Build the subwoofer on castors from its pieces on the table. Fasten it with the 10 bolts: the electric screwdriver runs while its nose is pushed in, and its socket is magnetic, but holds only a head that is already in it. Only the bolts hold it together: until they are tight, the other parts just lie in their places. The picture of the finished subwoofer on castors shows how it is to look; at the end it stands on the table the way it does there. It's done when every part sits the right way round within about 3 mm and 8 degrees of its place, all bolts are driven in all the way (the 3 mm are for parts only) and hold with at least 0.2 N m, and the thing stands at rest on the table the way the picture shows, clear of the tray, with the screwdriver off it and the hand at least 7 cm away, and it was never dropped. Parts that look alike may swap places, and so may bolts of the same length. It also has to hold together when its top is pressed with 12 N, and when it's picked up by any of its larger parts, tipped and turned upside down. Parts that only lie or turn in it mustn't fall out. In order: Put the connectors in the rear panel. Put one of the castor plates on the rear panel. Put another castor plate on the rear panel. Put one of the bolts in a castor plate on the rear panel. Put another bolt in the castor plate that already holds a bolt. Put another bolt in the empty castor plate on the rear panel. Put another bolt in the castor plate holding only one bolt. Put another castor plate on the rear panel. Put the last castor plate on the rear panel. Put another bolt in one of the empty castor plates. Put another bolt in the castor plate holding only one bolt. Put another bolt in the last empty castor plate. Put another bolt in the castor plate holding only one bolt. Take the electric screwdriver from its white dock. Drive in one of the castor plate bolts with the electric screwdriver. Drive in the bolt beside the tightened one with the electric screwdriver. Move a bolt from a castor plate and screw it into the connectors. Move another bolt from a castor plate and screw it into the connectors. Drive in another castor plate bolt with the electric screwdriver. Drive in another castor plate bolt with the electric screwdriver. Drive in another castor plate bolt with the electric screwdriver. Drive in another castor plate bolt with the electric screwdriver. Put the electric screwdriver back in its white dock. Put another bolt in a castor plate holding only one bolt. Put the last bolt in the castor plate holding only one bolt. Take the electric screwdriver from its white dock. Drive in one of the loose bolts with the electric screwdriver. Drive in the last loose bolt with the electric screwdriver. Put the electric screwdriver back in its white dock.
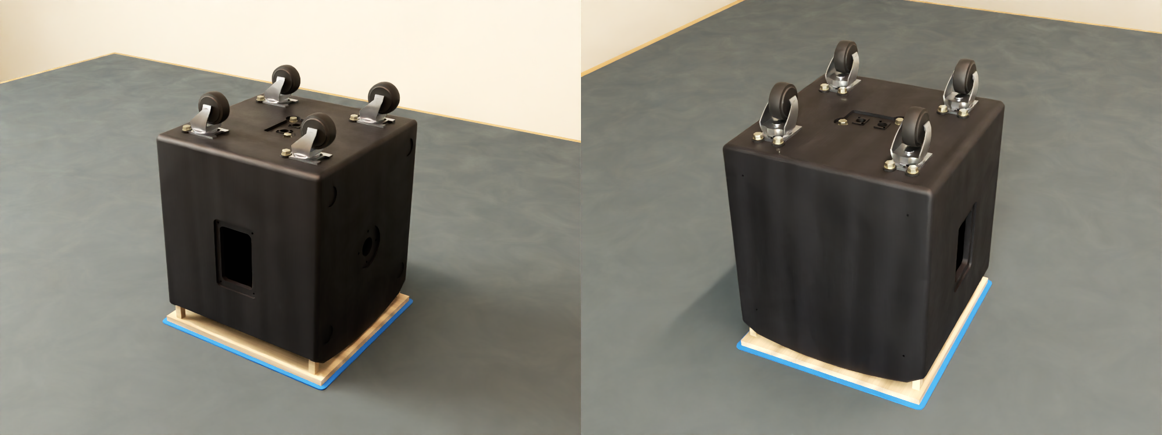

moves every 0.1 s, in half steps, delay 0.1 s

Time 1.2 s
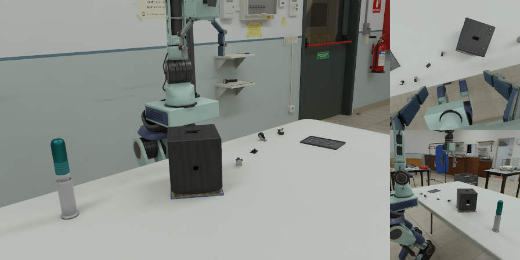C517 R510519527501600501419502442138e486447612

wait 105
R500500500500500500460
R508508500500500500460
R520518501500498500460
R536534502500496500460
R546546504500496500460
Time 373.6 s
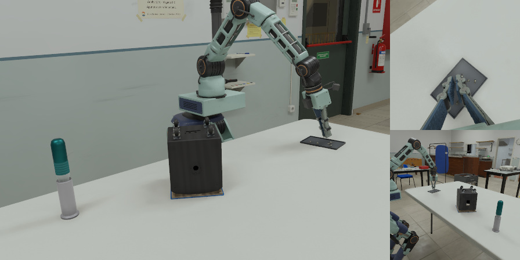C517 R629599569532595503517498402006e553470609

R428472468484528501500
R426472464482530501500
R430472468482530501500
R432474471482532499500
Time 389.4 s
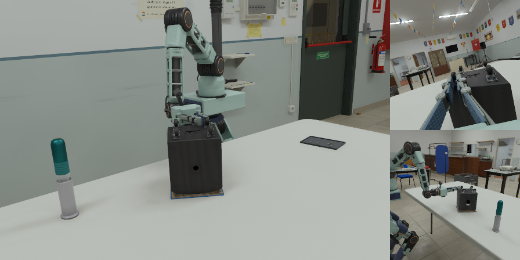C517 R506564504537493407407500463011e488485594

R498494504
R497480510
R503470518504498500500
R523468523510496499500
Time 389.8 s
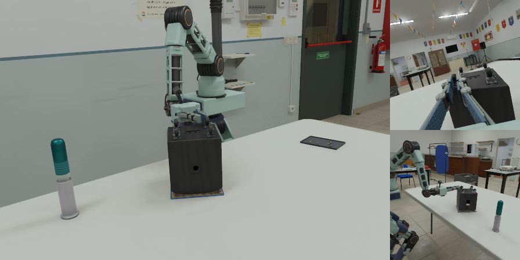C517 R505561506537493407407500463011e488484596

R545480522518494497500
R567498519526492495500
R579514516532492494505
R581520514534492496500
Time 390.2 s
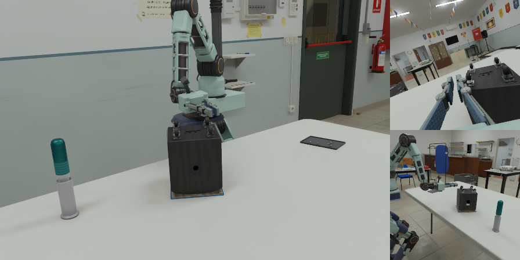C517 R516559510541506409409509459011e495473603

R581522514536492496500
R581522514536494496496
R579520512536498498500
R575518510536500498500
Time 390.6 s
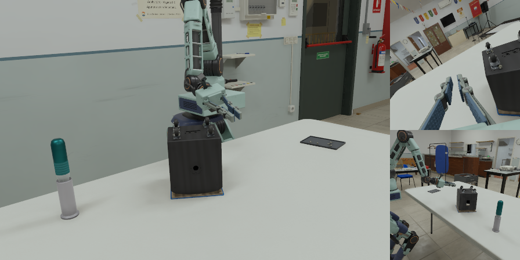C517 R536565514546531417411524460013e507463611

R573518512538500500500
R575520516538502500500
R575518520536506502500
R573518522536508504500
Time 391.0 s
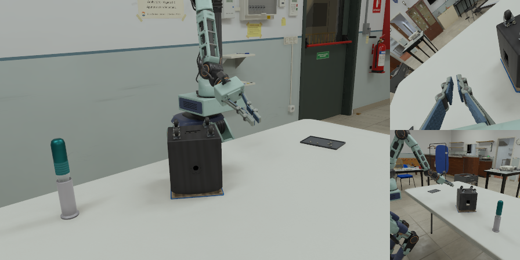C517 R552570517544553427410533470012e515458618

R577518526536510504500
R576518528534512506500
R572520532532514508500
R572520534530516508500
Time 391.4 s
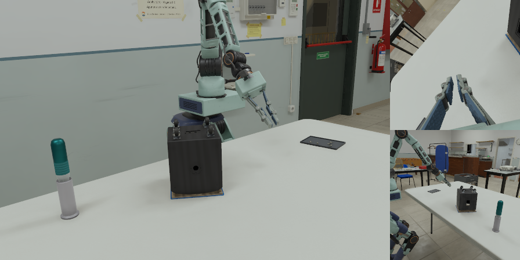C517 R567573523536570439408535485012e521456620

R572522538529516511500
R574524542529518513500
R572524544525520513500e576510504
R573524548523522515500
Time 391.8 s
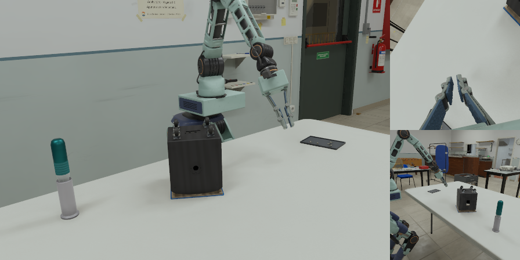C517 R585579533521586453404527507012e539457622

R569524553519522515500
R573524556517522515500
R575526558515522517500
R575528556513522517500
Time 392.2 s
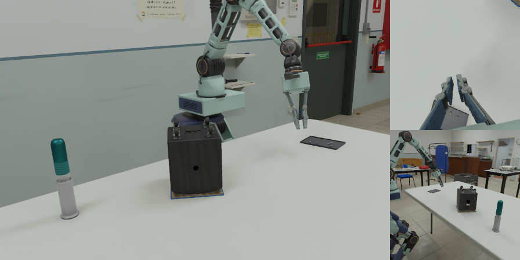C517 R598584544505592462404515524012e551461623

R573530558509520516500
R567532557507516514500
R557532547505512512500e556540499
R546534538502510508500
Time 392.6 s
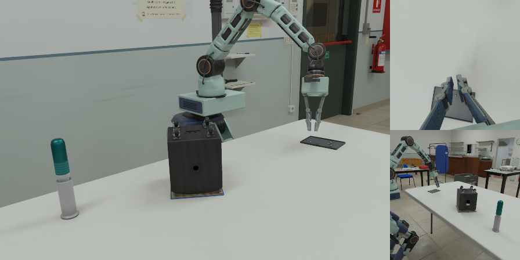C517 R614591558487594469408501539012e570471624

R534536528502506504500
R517534515
R506526504500500500500
R500514500
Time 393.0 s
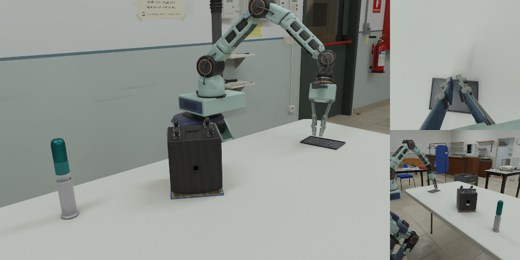C517 R619598562484594470409498542012e576476624

R500504498
hold
hold
hold
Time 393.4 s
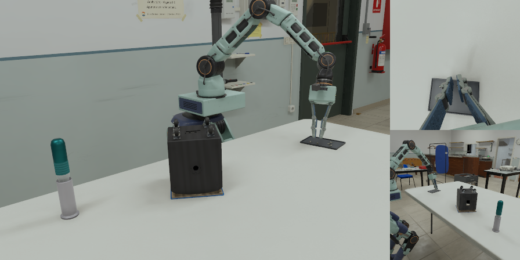C517 R619599561485594470409499542012e577476623

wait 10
R500502502
R502504502
R502508504
R502510504500498500500
R502510506
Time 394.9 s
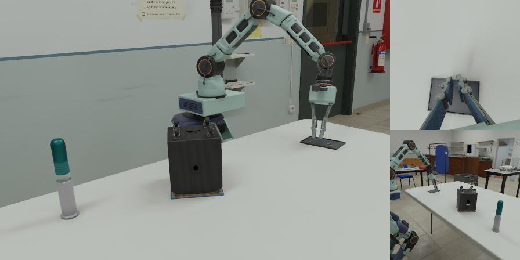C517 R619600562485594470409499542012e577477623

R502508506
R502508504
R502508504500498500500
R504508504
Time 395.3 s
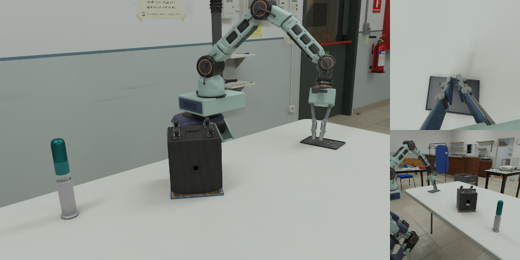C517 R619602563485594470409498541012e578477624

R502510504
R502510502
R500510500
R500510500
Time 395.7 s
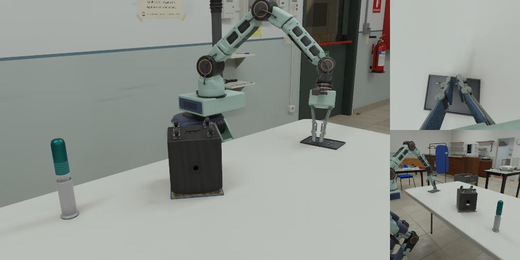C517 R620604564485594470408498540012e579479624

R500508500
hold
R500502500
R500504500
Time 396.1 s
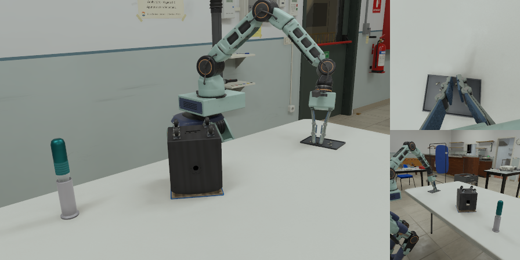C517 R620605564485594470408498540012e580479623

hold
R500502500
R500504500
hold
R500500500
hold
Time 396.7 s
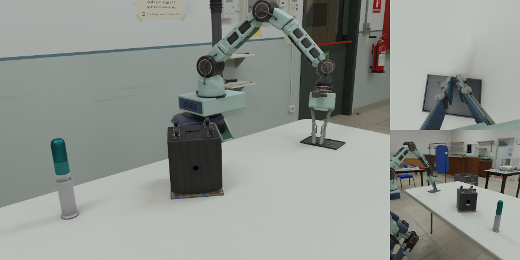C517 R620606564485594470408498540012e580480623

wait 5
R500500500500500500488
hold
R500502502
hold
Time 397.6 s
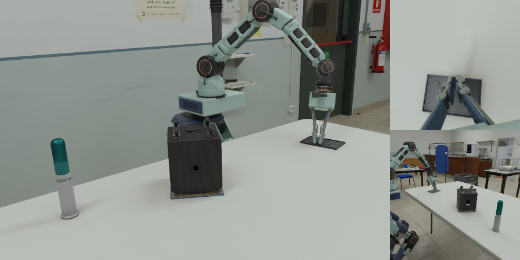C517 R620606564485594470408498540007e580479623

hold
hold
hold
hold
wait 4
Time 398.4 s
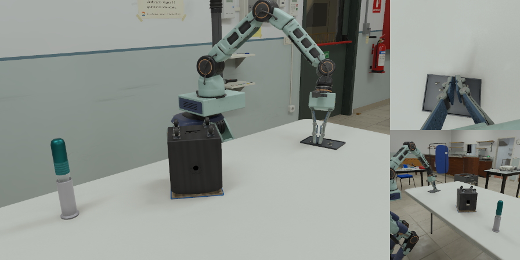C517 R620606564485594470408498540006e580479623

hold
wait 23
R500496498
R496480496
R484466491502498496500
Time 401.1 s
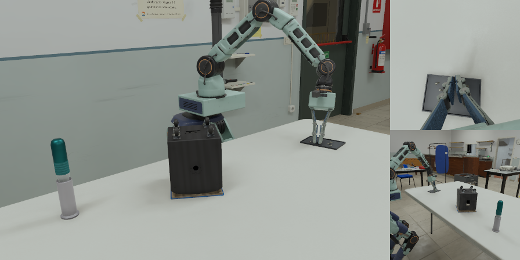C517 R620604564485594470408498540006e579478624

R465460482508494492500
R446462471511490487500
R432464461511490481500
R424464458511488477500
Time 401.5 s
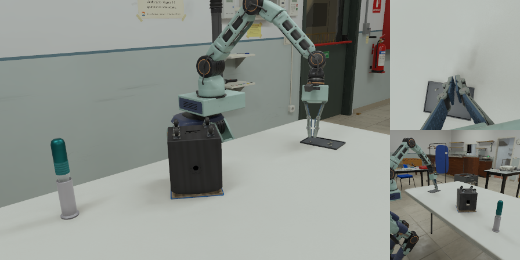C517 R611597559493596474407503535005e569472621

R420464458509488476500
R420468460503488474500
R420468462499488472500
R422466464493488472500
